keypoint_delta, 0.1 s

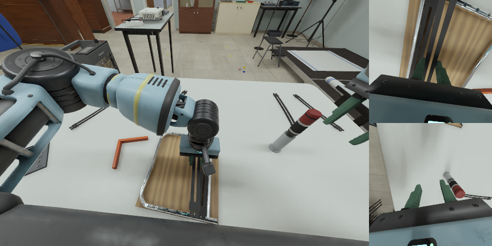R 348 212 163, -2 100 -1, -26 0 97, 46. L 43 419 175, -1 100 -7, -99 0 10, 27. Base. Head 5 50. Camera 498, 0 76 65, 100 0 0

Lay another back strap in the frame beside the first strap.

R500501501504499500503499500 L499525494508501517496501513 B500500500
